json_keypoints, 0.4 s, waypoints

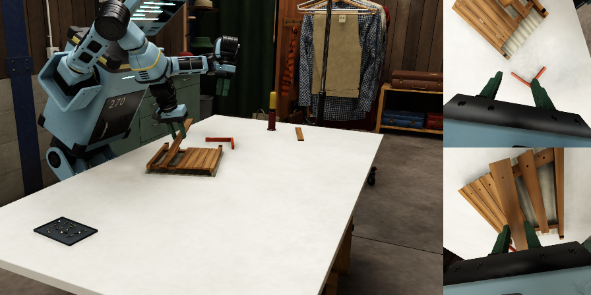R 399 -48 889, 13 34 -93, -97 -14 -18, 29. L 438 254 1015, -6 -18 -98, -75 66 -7, 60. Base. Camera 1224 -1442 1328, -40 87 -29, 91 42 2
{"right": {"points": [383.9, -88.3, 1001.1, 423.3, -44.4, 893.7, 375.3, -51.0, 884.7]}, "left": {"points": [445.8, 276.5, 1133.1, 408.1, 280.9, 1012.4, 468.3, 228.0, 1018.4]}, "base": [0.0, 0.0, 0.000]}

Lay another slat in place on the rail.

{"right": {"points": [325.8, -60.3, 990.3, 346.8, -51.7, 870.5, 305.8, -65.4, 870.1]}, "left": {"points": [435.1, 290.4, 1136.3, 407.6, 317.4, 1016.2, 462.9, 263.2, 1016.4]}, "base": [0.1, -0.1, 0.000]}
